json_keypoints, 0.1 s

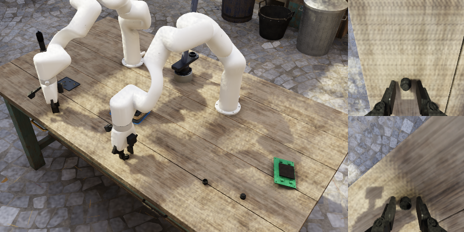R 618 -305 793, 0 0 -100, -61 -80 0, 40. L 618 182 797, 0 0 -100, -100 0 0, 40. Camera 1283 988 1878, -59 -48 -65, -63 77 0
{"right": {"points": [617.7, -304.4, 913.5, 635.9, -281.1, 793.4, 599.7, -328.7, 793.6]}, "left": {"points": [618.8, 182.6, 916.6, 588.6, 182.1, 796.6, 648.4, 182.2, 796.5]}}

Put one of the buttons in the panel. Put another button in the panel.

{"right": {"points": [617.7, -304.4, 913.4, 626.9, -292.9, 793.4, 608.8, -316.7, 793.5]}, "left": {"points": [618.7, 182.7, 916.8, 604.1, 182.2, 796.8, 632.8, 182.2, 796.7]}}
